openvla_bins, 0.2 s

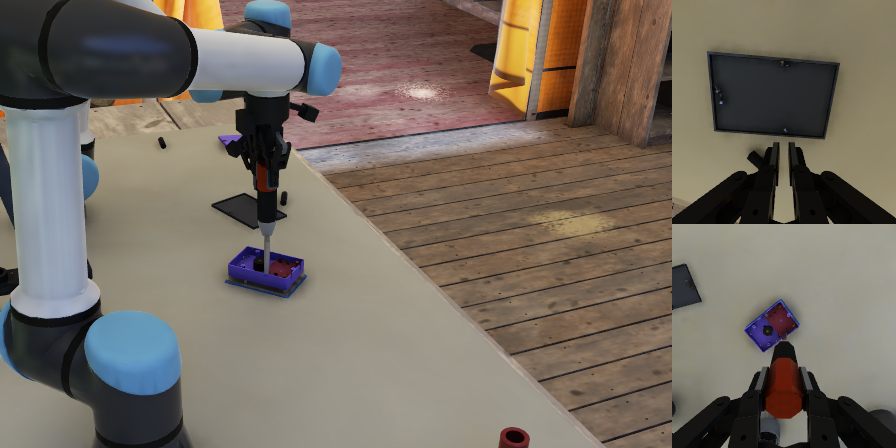R -122 -93 1567, -4 89 45, 51 41 -76, 32. L -168 -98 1987, -4 89 45, -75 -32 57, 10. Camera 876, 4 -89 -45

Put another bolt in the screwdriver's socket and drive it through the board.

128 128 128 128 128 128 68 128 128 128 128 128 128 30
